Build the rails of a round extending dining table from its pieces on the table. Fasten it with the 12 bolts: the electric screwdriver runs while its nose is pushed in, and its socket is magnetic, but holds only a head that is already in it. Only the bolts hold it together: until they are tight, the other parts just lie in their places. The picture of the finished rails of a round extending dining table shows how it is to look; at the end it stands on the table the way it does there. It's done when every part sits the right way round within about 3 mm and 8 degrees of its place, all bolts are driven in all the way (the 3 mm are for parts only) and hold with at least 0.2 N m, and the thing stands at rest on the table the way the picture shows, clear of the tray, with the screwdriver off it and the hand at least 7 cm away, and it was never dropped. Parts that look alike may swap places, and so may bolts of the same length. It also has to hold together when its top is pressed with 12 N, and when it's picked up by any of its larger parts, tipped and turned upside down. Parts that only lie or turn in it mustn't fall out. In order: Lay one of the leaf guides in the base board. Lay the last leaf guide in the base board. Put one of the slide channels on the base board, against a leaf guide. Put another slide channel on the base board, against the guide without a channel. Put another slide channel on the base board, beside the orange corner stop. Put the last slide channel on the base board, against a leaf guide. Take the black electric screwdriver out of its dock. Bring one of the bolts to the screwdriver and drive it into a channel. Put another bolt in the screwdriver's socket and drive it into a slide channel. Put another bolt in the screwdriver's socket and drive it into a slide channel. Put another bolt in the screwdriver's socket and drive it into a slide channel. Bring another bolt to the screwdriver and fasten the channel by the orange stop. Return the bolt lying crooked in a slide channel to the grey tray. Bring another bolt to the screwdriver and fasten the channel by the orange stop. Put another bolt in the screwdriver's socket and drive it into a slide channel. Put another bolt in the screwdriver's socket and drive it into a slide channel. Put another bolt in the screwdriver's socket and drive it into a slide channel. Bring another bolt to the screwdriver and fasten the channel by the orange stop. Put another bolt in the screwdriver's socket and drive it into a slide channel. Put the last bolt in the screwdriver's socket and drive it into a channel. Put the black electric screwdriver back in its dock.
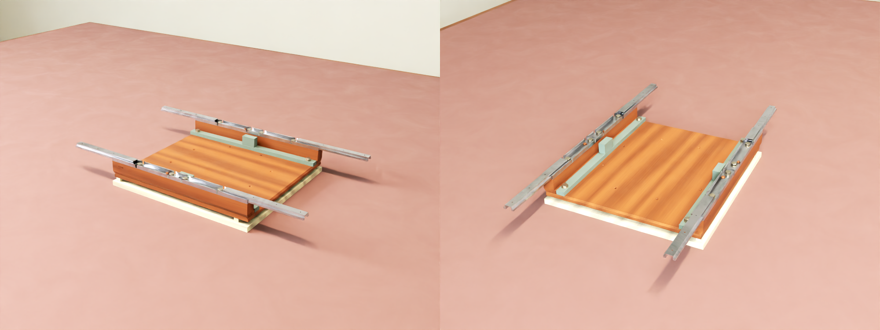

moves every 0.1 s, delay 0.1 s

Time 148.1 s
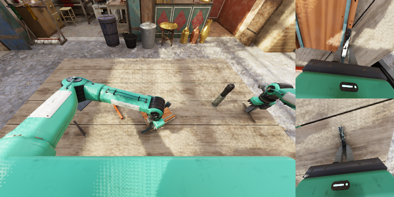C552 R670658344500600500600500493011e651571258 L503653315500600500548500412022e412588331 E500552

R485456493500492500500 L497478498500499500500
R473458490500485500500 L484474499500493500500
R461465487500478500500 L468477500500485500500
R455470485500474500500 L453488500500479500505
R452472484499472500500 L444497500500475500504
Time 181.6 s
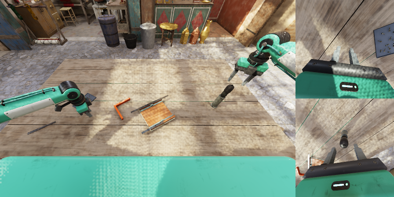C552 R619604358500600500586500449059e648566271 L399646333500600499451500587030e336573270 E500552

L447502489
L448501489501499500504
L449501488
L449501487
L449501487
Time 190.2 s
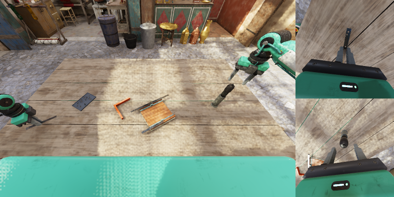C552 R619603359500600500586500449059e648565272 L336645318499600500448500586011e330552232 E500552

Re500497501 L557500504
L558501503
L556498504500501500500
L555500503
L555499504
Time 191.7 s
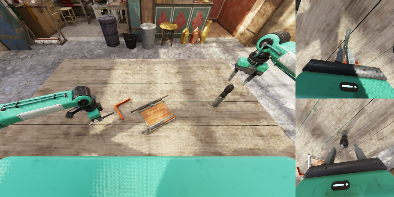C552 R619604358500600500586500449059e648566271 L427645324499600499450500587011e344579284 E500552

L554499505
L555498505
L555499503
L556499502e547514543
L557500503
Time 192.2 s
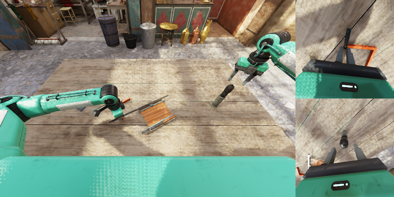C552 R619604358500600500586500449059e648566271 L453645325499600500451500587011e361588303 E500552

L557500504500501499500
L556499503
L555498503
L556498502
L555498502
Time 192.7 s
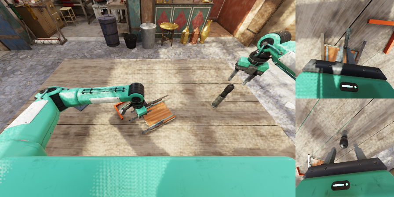C552 R619603358500600500586500449059e648566271 L486644327499600499451500587011e394595323 E500552

L557498503
L557498503e558500515
L556499502
L555498502501501499500
L553498503
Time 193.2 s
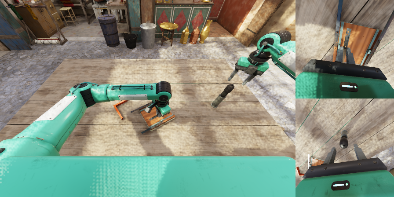C552 R619603358500600500586500449059e648566271 L513644329499600499452500587011e418596329 E500552

L545503503
L536510503
L521516503
L510519502
L502514500
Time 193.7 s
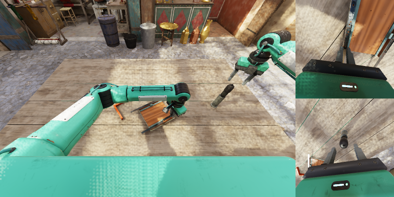C552 R618603358500600500586500449059e647566271 L532649330500600500452500588011e439597329 E500552

hold
L499499499500500500500
hold
L499499500
hold
hold
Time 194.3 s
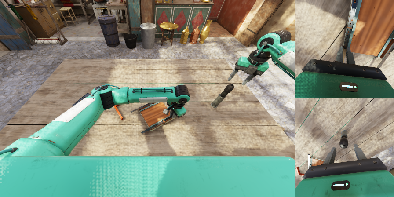C552 R618603358500600500586500449059e647566271 L533651330500600500452500588011e440599328 E500552

hold
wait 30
L498502499
L497505499
L496506499
L497505500
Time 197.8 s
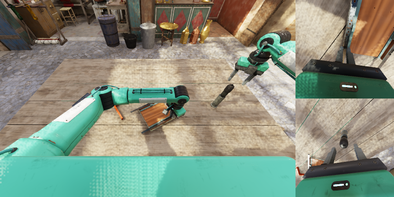C552 R618603358500600500586500449059e647566271 L532653330500600500452500588011e439600327 E500552

hold
hold
L499501499
hold
L500500500
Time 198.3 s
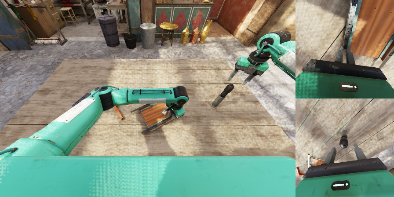C552 R618603358500600500586500449059e647566271 L532654330500600500452500588011e439600327 E500552

hold
L499500500
L499500500500500500500
L498501500
L498502500
hold
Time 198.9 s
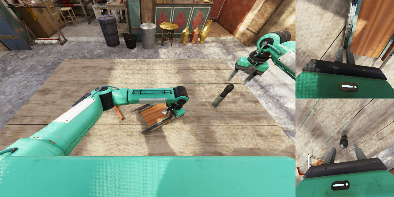C552 R618603358500600500586500449059e647566271 L532654331500600500452500588011e439600328 E500552

hold
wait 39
L499502500500500501515
L499502500500500501510
hold
hold
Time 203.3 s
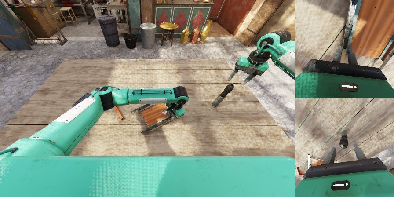C552 R618603358500600500586500449059e647566271 L532654331499600499452500588021e440600327 E500552

L499498498
L499494498
L498489500e500492503
L499483500
L499478499
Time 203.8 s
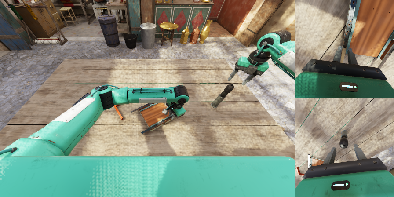C552 R618604358500600500586500449059e647566271 L532651331499600499452500588021e439598328 E500552

L500478498
L500481498
L493489499500502500500
L482496502500505500503
L468499504500509500500
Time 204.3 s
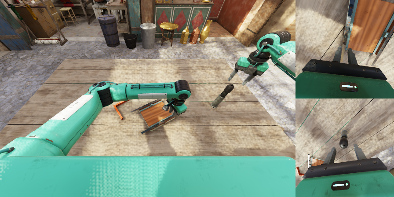C552 R618604358500600500586500449059e647566271 L530644331499600500454500589021e439595330 E500552

L457500505500512499497
L450500506500514499500
L447500507500515500497e450492499
Re500498502 L446499507500516501500
L447499508500516501500
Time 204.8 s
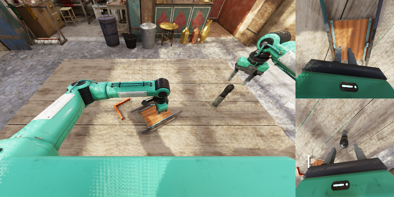C552 R618603358500600500586500449059e648566271 L507643334500600500476500597019e417593330 E500552

L446500508499516500500e450489489
Re499500502 L447500508499515500500
L446501507500515500503
L446502506500515500497
L446500507500515500500
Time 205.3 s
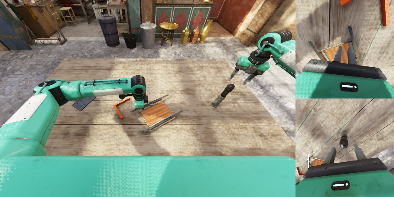C552 R619603358500600500586500449059e648564271 L476643340500600500508500600016e385586322 E500552

L446501506500516501500e458486477
Re499501502 L447500507500516501500
L447500508500515500500
L447501507500515500500
L447500507500515500503e467486472
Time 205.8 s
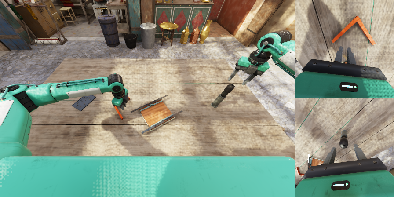C552 R619603358500600500586500449059e648565271 L452644344500600500533500595016e367582312 E500552

L447501507500516500500
L446501508500516500493
L446501508500515500500
L446501507500515500500
L446501506500516501500
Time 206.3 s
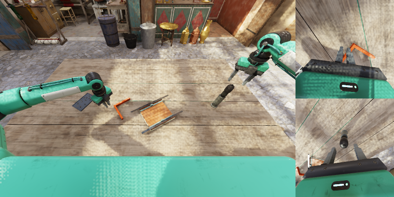C552 R619604358500600500586500449059e648565271 L421645349500600500560500580012e348575292 E500552

L447500506501516501500e483488475
L447499507501516500500
L446500508500515500503
L449500508500515500500
L451499508500514500497
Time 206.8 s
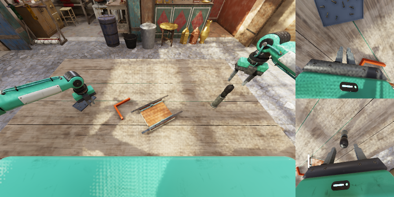C552 R619604358500600500586500449059e648565271 L393646353500600500580500560015e340570279 E500552

L461499505500512500500
L472499502500508501500
L484499500501505501500
hold
L499500499500500500500
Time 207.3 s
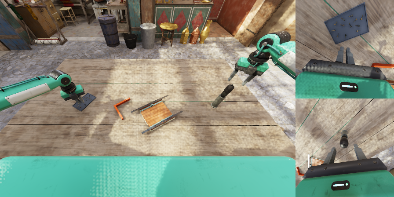C552 R619604358500600500586500449059e648565271 L380646355500600501587500548009e338569275 E500552

hold
hold
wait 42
R500500499500500500503 L500499500
R499506499 L498504502
R499514499500500500495 L496509505500500500503
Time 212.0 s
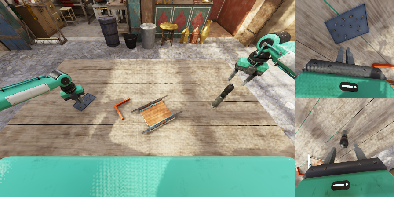C552 R619604358500600500586500449062e648565271 L380646355500600500587500549009e338569275 E500552

R498522499 L493515508
R498527500500500500490 L492519510500499500504
R499530499 L493517509
R500528499 L495512506
R501523498 L497506503e502500505
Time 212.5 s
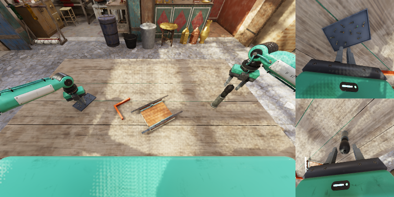C552 R618616358500600499586500449051e648568270 L377654359500600500587500550013e340572278 E500552

R500516499
R500509499
R500505500501500500503
R500502499
R500500499500500500495
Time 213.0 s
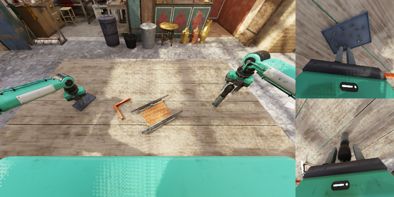C552 R618624358500600500586500449054e648570270 L377655360500600500587500550013e340572279 E500552

hold
R500499499500500500460
R500499499500500500460
R500499499500500500490
R500499499500500500490
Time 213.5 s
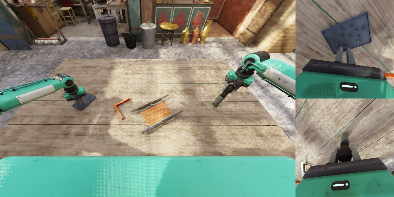C552 R618624358500600500586500449038e648570270 L377655360500600500587500550013e340572279 E500552

R500499499500500500490
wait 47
L499502500500499500497
L497508503500498500500
L497512504500497500500
L498511503
L499508501
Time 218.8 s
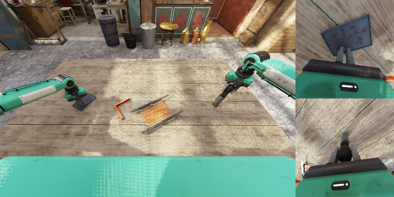C552 R618624358500600500586500449038e648570270 L376659362500600500585500552010e341573281 E500552

L500505500
L500502499
hold
hold
L500500499501500500490
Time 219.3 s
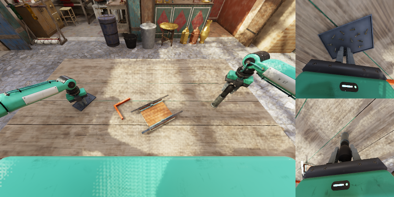C552 R618624358500600500586500449038e648570270 L376661362500600500585500552010e342574281 E500552

hold
hold
hold
hold
L498499502
L496499505
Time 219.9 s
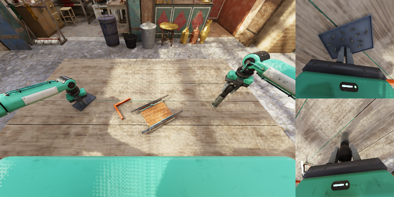C552 R618624359500600500586500449038e648570270 L376661362500600501585500552006e341574281 E500552

L495499507
L496498507
hold
L499499501500500500514
L500499499500500500504
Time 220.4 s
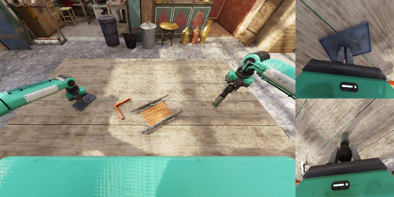C552 R618624358500600500586500449038e648570270 L374661365500600500585500553016e342574283 E500552

hold
L501499497
L502500495
L503500494
L503499495
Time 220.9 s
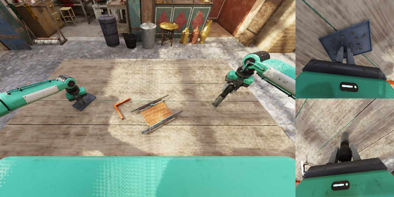C552 R618624358500600500586500449038e648570270 L375661364500600500585500552010e342574282 E500552

L503499495
L503500494
hold
L501499498
hold
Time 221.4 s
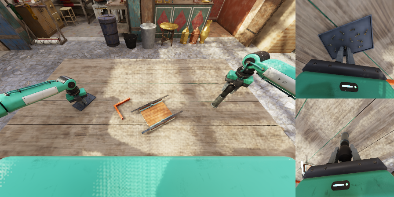C552 R618624358500600500586500449038e648570270 L376661362500600500585500553010e341574281 E500552

hold
L500499499500500500490
hold
hold
hold
hold
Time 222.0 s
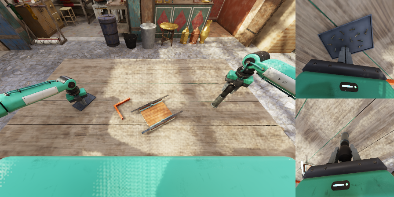C552 R618624358500600500586500449038e648570270 L376661362500600500585500553001e341574281 E500552

hold
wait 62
R500498498
R500490498 L500491499
R500479498 L502481499
R499465499 L512471496502501498500
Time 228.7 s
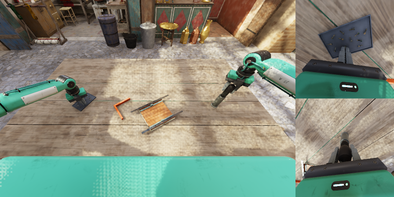C552 R618622358500600500586500449037e648569269 L376659362500600500585500553002e341574281 E500552

R499455500 L525468494505504497500
R499451500 L538477491507506496500e497492496
R499451499 L548490490508507496500
R498452499 L553497490509508496500
R494453498 L554499489510509495500
